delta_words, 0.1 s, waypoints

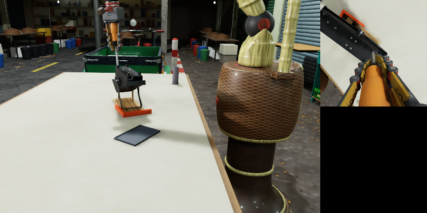R -209 129 1285, 6 100 0, -89 5 45, 25. Base. Camera 400, 0 31 95, 100 -1 0

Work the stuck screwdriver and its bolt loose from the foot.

R right 1 up 4 tipnear 1 tipright 1 close 19 B500500500
